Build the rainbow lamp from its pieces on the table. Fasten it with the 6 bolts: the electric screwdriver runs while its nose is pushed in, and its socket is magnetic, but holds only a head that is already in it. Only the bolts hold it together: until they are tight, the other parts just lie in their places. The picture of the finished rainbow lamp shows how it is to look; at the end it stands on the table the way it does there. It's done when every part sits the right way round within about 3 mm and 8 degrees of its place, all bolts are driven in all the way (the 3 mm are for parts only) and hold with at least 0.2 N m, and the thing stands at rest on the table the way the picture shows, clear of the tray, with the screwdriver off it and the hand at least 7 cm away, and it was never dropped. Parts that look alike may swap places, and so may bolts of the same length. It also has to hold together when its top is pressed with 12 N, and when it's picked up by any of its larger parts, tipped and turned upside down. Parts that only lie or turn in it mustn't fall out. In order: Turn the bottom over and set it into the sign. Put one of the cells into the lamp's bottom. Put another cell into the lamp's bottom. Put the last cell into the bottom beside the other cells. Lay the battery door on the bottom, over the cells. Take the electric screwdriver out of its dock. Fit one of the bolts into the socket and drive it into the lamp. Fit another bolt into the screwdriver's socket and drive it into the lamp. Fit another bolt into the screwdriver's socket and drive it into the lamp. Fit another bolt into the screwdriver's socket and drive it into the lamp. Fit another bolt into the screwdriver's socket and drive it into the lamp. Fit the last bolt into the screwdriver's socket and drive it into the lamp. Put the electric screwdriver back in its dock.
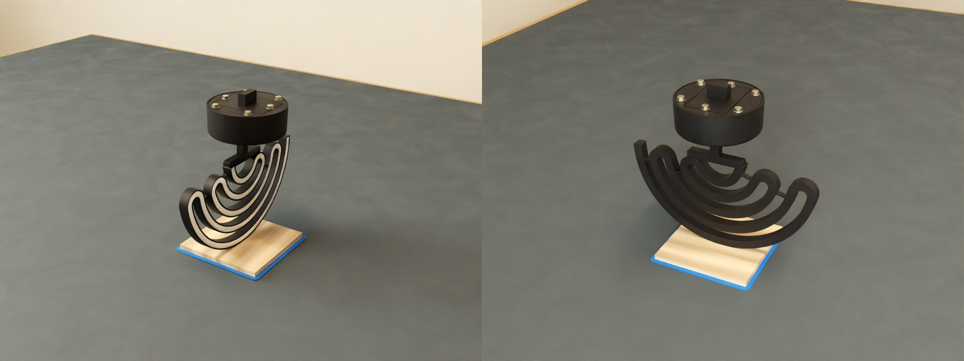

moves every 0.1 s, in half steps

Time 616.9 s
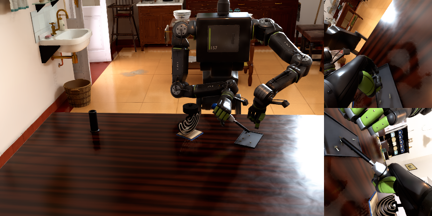C523 R558693638444578471508470405000t535562603i520536569m505535569r491531566l479530564e518674714 L603694627479597490474485405000t517464606i519442608m507456574r490460566l478461560e656627656

Rl500510483
hold
hold
hold
hold
hold
hold
hold
Rl499509483
hold
Rm501510487
hold
hold
Rm500510487
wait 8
Rl500510483
Rm499510487
Rr500509486
hold
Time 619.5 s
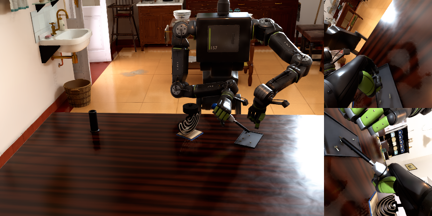C523 R558693638444578471508470405000t535562603i520536569m505535569r491531566l479530564e518674714 L603694627479597490474485405000t517464606i519442608m507456574r490460566l478461560e656627656

hold
hold
Rm500510487l499509483
hold
hold
hold
hold
Rr499509486
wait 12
Rr499509485
